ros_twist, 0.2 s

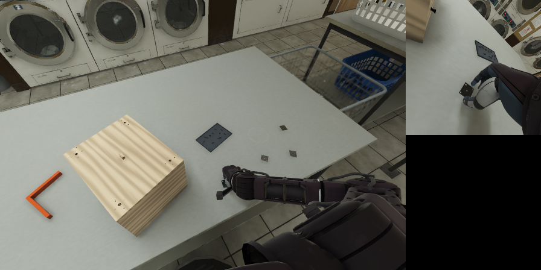R 362 -254 24, 0 0 -100, 97 -22 0, 18, tips 12 18 104, 13 61 105, 5 37 63, -8 34 55, -18 33 50. Base. Head -26 51. Camera 118 -36 709, 56 -27 -78, -44 -90 0

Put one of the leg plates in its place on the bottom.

twist: {linear: {x: -0.007, y: -0.005, z: -0.018}, angular: {x: 0.00, y: 0.00, z: 0.00}}
gripper: {position: 0.018}
thumb: {thumb_x: 0.000, thumb_y: 0.000, thumb_z: 0.000}
index: {index_x: 0.000, index_y: 0.000, index_z: 0.000}
middle: {middle_x: 0.000, middle_y: 0.000, middle_z: 0.000}
ring: {ring_x: 0.000, ring_y: 0.000, ring_z: 0.000}
little: {little_x: 0.000, little_y: 0.000, little_z: 0.000}
cmd_vel: {linear: {x: 0.000, y: 0.000}, angular: {z: 0.00}}
head: {pan: 0.00, tilt: 0.00}
